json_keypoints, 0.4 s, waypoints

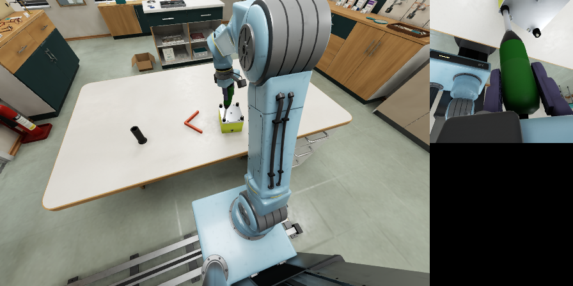R 487 -39 1023, -15 -10 -98, 56 -83 0, 36. Base. Camera 9 163 1407, 55 -17 -81, -30 -95 0
{"arm": {"points": [504.8, -27.6, 1141.1, 471.5, -15.8, 1022.9, 503.1, -62.6, 1022.9]}, "base": [0.0, 0.0, 0.000]}

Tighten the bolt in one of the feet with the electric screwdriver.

{"arm": {"points": [505.7, -28.0, 1137.6, 482.6, -31.1, 1019.5, 493.7, -47.8, 1019.5]}, "base": [0.0, 0.3, 0.000]}
